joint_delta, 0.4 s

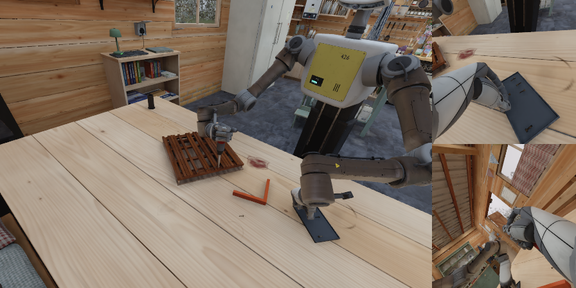R joints 38 13 -12 64 133 -66 -12, 659 25 232, -49 85 20, 84 40 36, 0, tips 25 82 121, 26 85 102, 6 45 77, -12 37 71. L joints 44 48 -47 84 93 -101 -77, 545 326 26, -19 30 -94, 53 83 16, 0, tips 19 -46 123, 20 -57 123, 7 -48 69, -11 -46 61. Torso joints 728. Base. Camera 1104 475 605, -50 -65 -57, -83 55 9

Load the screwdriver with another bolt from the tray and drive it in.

R499496504488503494497501t503514488i500493499m500501496r500503495 L501499500498500500499501t501496498i501503498m500500501r500500500 B500500500
